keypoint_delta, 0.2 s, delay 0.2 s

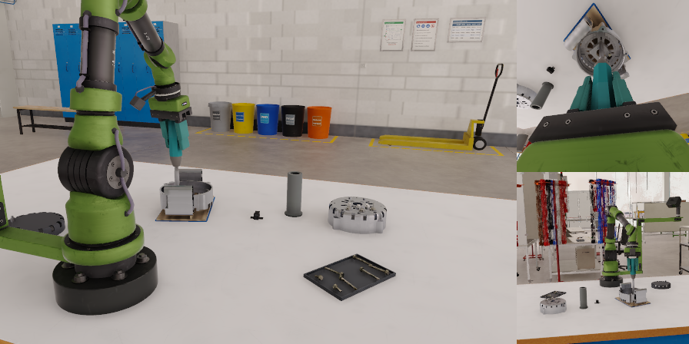R -208 197 1008, 11 98 18, -87 0 50, 36. Camera 383, 0 26 97, 100 -1 0

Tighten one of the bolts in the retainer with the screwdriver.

R497500502469500517531500481
